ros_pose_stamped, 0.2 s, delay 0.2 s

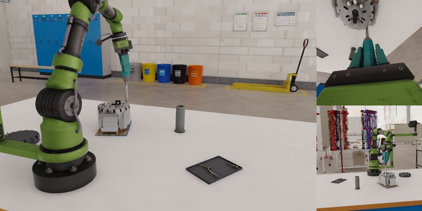R 471 36 260, 14 -16 -98, 77 63 0, 36. Camera -504 -452 383, 91 31 -26, 33 -94 1
pose: {position: {x: 0.4714, y: 0.0360, z: 0.2596}, orientation: {x: 0.426, y: 0.899, z: -0.045, w: 0.097}}
gripper: {position: 0.0358}

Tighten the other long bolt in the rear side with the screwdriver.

pose: {position: {x: 0.4709, y: 0.0355, z: 0.2561}, orientation: {x: 0.426, y: 0.899, z: -0.046, w: 0.096}}
gripper: {position: 0.0261}
